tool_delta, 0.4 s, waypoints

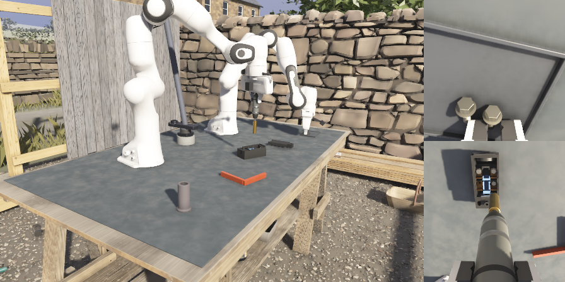R 208 205 1489, 1 100 0, 49 0 -87, 31. L 598 469 1953, 0 100 1, -31 1 -95, 10. Camera 490, 0 27 96, 100 -2 0

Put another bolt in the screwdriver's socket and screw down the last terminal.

R500500499500500500469 L500500505
